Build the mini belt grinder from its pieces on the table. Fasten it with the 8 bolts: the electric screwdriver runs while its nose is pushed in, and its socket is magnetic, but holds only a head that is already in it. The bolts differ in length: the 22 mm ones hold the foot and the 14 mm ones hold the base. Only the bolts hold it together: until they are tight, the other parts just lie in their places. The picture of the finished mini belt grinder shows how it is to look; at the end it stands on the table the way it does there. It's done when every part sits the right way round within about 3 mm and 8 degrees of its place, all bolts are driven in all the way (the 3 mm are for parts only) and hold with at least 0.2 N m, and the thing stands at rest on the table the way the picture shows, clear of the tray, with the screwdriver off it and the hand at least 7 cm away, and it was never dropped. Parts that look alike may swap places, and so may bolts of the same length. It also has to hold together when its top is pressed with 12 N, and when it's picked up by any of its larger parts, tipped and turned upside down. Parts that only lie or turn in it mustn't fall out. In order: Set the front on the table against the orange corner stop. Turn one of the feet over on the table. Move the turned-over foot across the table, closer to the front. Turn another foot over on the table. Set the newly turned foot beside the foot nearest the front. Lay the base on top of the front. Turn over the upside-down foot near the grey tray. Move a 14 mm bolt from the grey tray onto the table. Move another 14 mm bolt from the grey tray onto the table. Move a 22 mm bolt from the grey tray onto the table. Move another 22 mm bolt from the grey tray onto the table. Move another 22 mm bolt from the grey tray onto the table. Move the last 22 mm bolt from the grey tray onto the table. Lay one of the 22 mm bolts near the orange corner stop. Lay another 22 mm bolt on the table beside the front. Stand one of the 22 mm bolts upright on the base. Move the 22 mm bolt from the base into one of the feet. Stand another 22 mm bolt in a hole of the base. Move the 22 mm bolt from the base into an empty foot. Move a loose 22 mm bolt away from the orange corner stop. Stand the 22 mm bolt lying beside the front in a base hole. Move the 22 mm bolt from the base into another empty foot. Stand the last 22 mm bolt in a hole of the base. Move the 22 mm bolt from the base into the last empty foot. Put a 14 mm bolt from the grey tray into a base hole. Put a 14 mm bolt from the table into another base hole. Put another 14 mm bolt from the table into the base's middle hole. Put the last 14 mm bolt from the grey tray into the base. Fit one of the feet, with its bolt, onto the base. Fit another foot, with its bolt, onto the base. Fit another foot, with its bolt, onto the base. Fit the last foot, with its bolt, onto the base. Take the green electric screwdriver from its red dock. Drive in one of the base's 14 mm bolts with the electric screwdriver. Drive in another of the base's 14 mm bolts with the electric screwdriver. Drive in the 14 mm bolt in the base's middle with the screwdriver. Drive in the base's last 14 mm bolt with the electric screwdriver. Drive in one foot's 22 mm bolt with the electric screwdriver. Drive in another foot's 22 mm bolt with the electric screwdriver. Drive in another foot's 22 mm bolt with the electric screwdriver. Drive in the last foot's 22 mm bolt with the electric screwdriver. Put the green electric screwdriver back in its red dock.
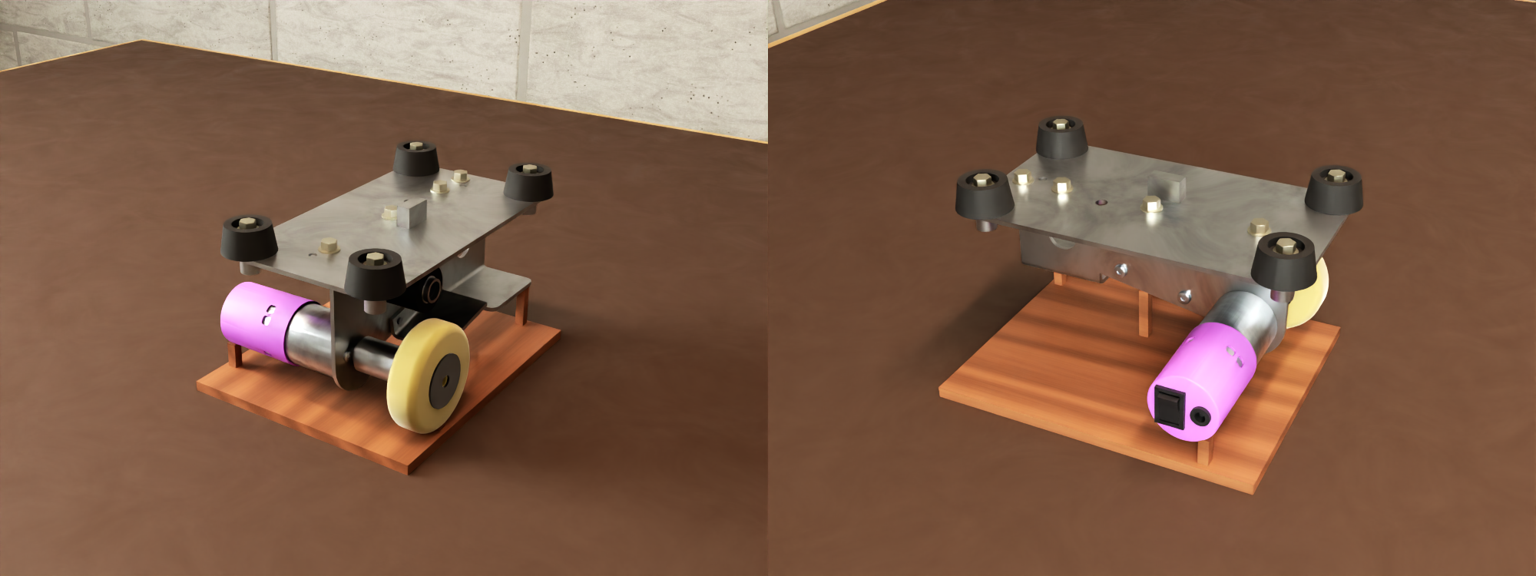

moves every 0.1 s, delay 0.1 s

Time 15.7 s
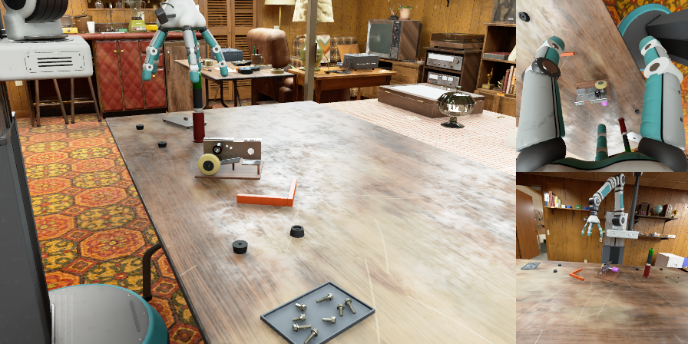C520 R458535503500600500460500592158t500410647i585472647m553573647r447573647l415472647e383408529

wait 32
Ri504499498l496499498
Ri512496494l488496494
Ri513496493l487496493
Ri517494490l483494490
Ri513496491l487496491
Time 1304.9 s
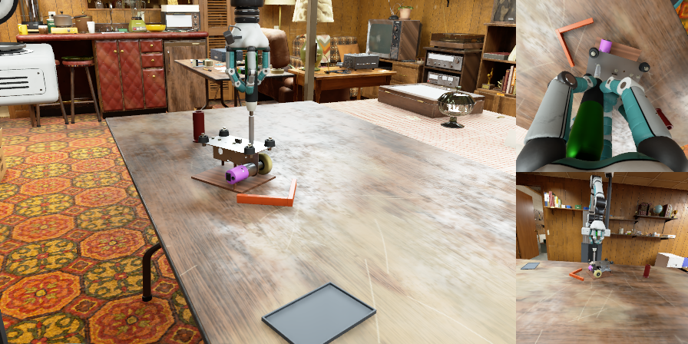C520 R492548528500600496476504597017t500472647i512491645m509502640r503511642l489511638e423424487

Rt498522489
Rt498522489
Rt498522489
R500500499t498522489
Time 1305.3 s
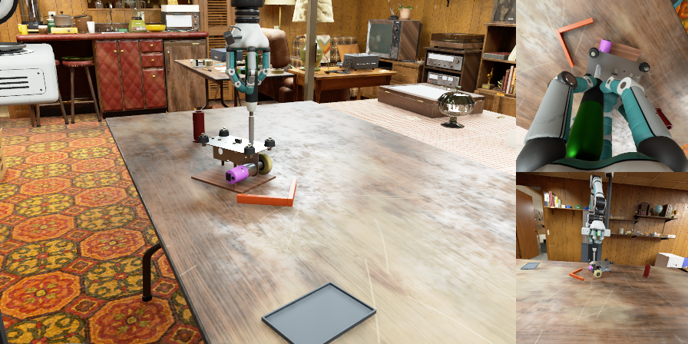C520 R492548528500600496476504597017t500472647i512491645m509502640r503511642l489511638e423424487

R499502499t498522489
R499504499t498522489
Rt498522489
R500503498t498522489
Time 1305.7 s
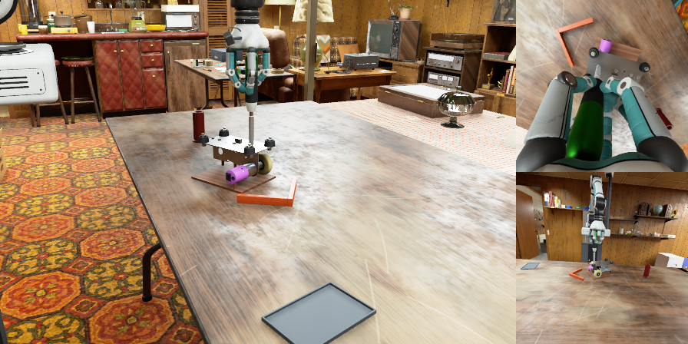C520 R492548528500600496476504597017t500472647i512491645m509502640r503511642l489511638e423425487

R499504498t498522489
Rt498522489
R498504499t498523489
R498505500t498523489
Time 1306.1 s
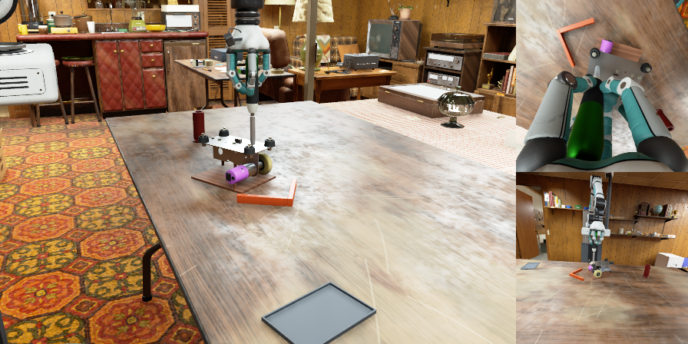C520 R493549528500600495476505597017t500472647i512491645m509502640r503511642l489511638e423425487

Rt498523489
Rt498523488
R499505499t498523488
Rt498523488l521491488
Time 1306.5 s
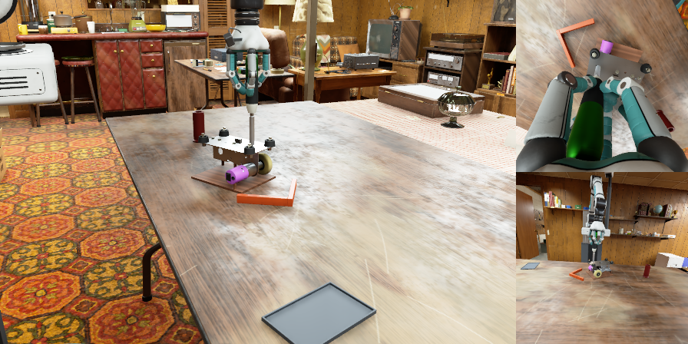C520 R492549528500600495476505597017t500472647i512491645m509502640r503511641l489511638e424425487

R499505499t498522488
Rt498522488
R499504499t498522489
Rt498522489
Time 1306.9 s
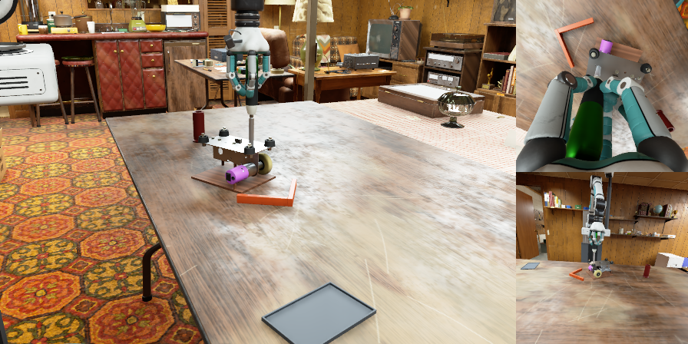C520 R492550528500600495476504597017t500473647i512491645m509502640r503511641l489511638e424425488

R499504499t498522489
R499504499t498522489
R499504499t498522489i492509495
R499505499t498522489
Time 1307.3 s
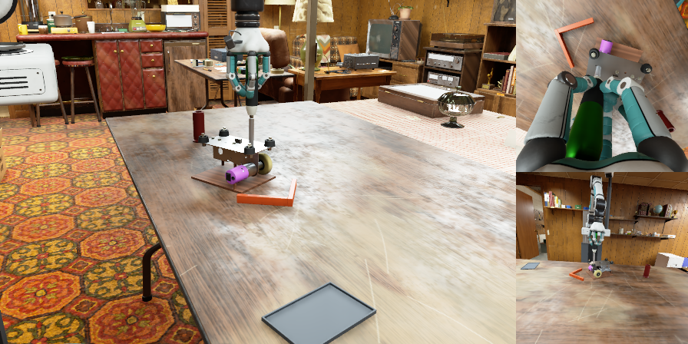C520 R492550528500600495476505597017t500473647i512491645m509502640r503511641l489511638e424426488

Rt498522489
Rt498522489
Rt498522489
Rt498522489
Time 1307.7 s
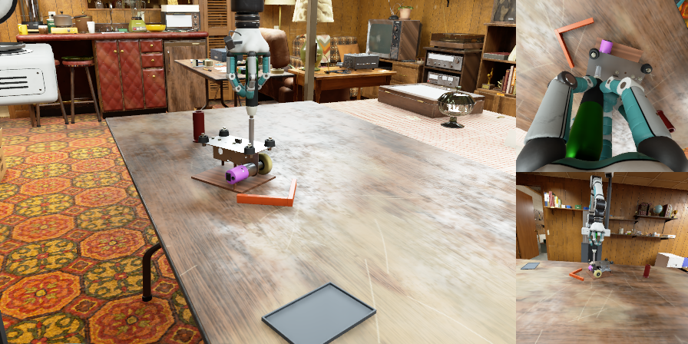C520 R492550528500600495476505597017t500473647i512491645m509502640r503511641l489511638e424426488

R499505499t498522489
Rt498522489
Rt498522488
Rt498522488
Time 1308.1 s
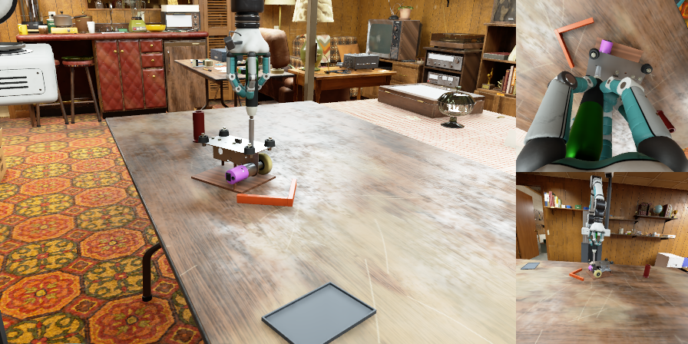C520 R492551528500600495476505597017t500473647i512491645m509502640r503511641l489511638e424426488

Rt498522489
R499505499t498522489
Rt498522489
Rt498522488
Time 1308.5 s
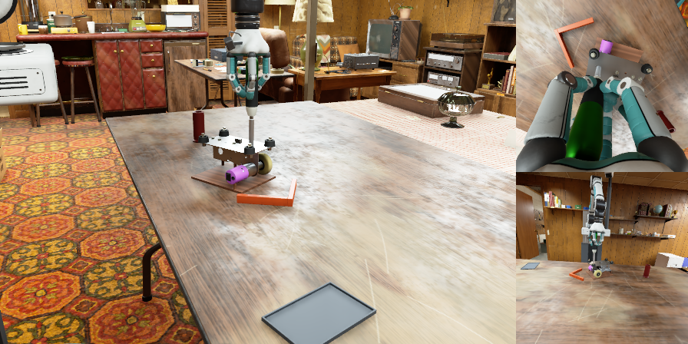C520 R492551528500600495476505597017t500473647i512491645m509502640r503511641l489511638e425426488

Rt498522488
R499505499t498522489
Rt498522489
Rt498522489
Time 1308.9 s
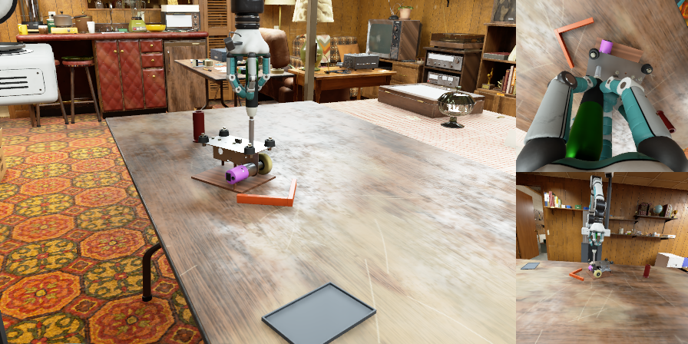C520 R492551528500600495476505597017t500473647i512491645m509502640r503511641l489511638e425426488

Rt498522488
R499505499t498523488
Rt499522489i483511487l511487498
Rt499523488l511487497
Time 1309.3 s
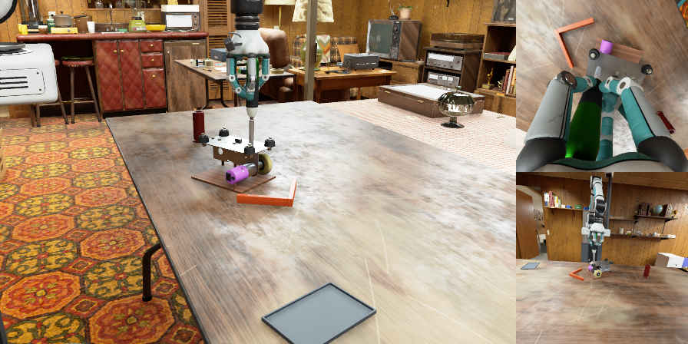C520 R492552528500600495476505597018t500472647i511490645m509501640r505513641l493512636e425426488

Rt499523488i487511489
Rt499522489i492511492m492498497r499482490l512490495
R501502498t500514493i495510495r501482490l509496495
hold
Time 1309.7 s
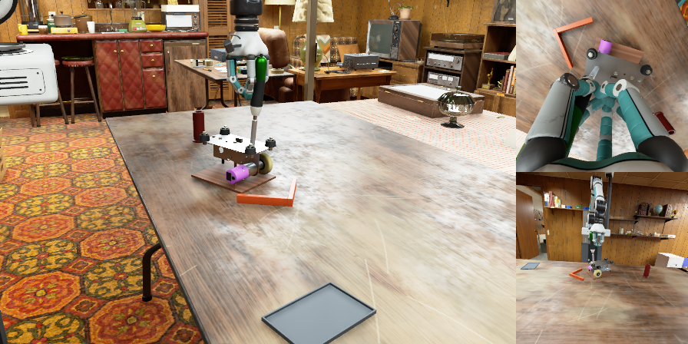C520 R492552528500600495476505597009t500480644i502491639m505500636r503512642l494504639e425426488

Rl510496495
R500502498i494510495
R500503498
R501504498
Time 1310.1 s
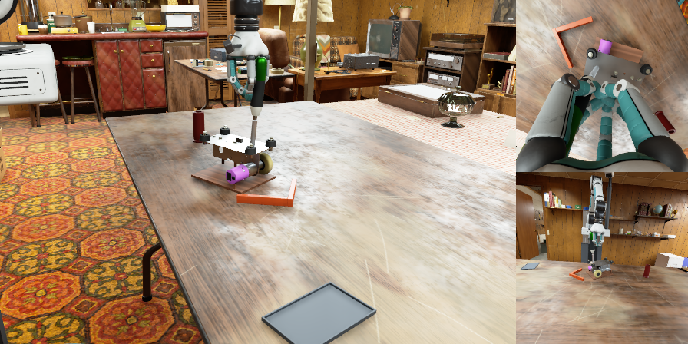C520 R492552528500600496476504597009t500480645i502491639m505500637r503512643l494504639e425426488

R501504498t500514493i494510494r502481489
Rm494497497
R500504498l511496494
Rm493497497l511497494
